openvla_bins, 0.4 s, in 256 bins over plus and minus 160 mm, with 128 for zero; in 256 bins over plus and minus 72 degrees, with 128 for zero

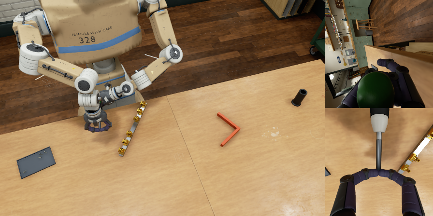R -271 101 1204, -1 58 81, 99 -11 9, 0, tips 0 -7 130, 0 6 130. L -365 -6 1318, -89 37 25, 42 49 77, 0, tips 0 4 140, 0 19 67. Base. Camera 1131, 1 -59 -81

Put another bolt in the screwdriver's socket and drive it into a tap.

128 128 128 128 128 128 0 128 129 127 128 126 127 128 125 130 128 128 128 0 128 128 128 128 128 128 128 128 128
